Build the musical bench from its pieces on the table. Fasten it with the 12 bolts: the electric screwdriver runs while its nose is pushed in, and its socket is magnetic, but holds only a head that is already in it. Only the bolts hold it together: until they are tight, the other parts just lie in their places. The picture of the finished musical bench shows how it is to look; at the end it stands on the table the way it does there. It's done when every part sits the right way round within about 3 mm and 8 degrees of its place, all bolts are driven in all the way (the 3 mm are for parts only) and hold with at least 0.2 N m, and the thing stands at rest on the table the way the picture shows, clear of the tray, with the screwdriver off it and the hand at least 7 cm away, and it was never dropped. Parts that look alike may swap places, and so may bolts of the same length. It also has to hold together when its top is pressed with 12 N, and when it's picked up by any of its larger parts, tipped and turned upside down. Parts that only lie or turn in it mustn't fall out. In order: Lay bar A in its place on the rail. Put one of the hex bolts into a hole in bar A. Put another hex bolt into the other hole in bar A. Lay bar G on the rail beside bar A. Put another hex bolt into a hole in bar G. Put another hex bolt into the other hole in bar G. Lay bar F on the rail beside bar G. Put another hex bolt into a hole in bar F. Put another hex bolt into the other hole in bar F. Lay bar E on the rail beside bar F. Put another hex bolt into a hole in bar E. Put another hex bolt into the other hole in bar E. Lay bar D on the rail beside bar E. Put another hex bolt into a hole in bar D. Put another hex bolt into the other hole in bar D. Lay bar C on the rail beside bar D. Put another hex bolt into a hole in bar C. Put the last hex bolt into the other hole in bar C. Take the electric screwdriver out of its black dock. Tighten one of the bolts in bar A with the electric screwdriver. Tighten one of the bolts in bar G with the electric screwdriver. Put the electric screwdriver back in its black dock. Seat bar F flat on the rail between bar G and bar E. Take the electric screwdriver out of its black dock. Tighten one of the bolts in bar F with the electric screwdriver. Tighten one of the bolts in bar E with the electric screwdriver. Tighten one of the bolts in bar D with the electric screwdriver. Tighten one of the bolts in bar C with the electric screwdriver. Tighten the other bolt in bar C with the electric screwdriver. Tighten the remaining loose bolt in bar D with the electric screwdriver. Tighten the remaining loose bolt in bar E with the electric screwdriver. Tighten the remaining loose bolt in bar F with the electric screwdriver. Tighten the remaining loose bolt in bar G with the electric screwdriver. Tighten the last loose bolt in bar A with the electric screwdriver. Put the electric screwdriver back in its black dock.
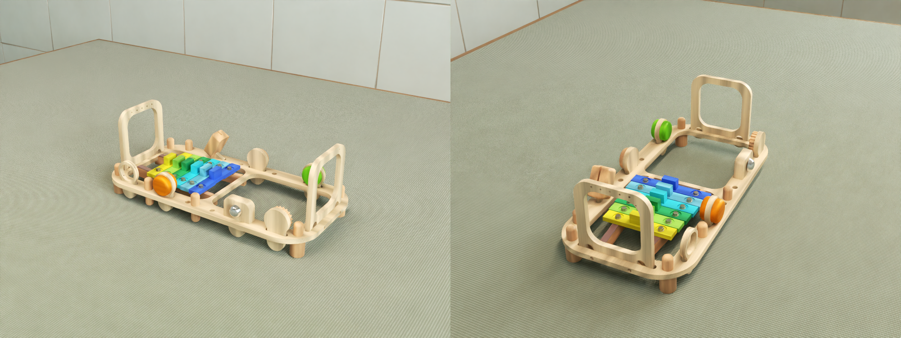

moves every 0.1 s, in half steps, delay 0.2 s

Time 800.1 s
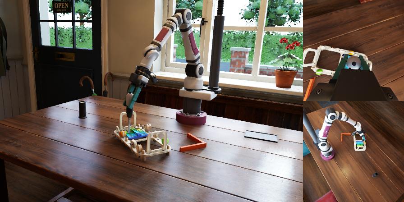C514 R469576528462589474442499581035

R500508502
hold
hold
hold
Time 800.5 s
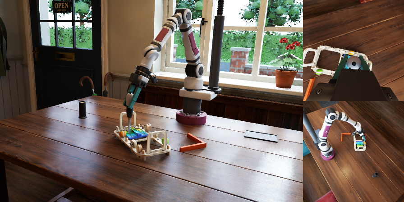C514 R469576528462589474442499581035

hold
hold
hold
hold
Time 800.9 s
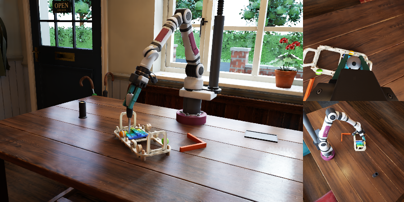C514 R469576528462589474442499581035

hold
hold
hold
hold
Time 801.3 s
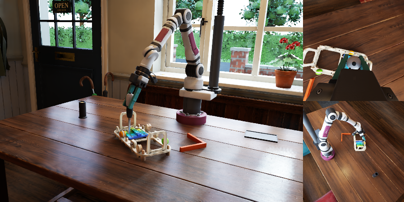C514 R469576528462589474442499581035

hold
hold
R500506500
R500508500
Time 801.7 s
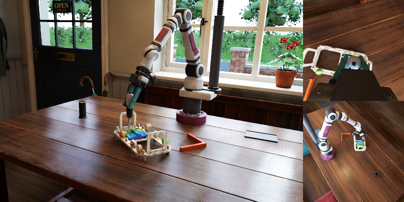C514 R469576528462589474442499581035

hold
hold
hold
R500508502
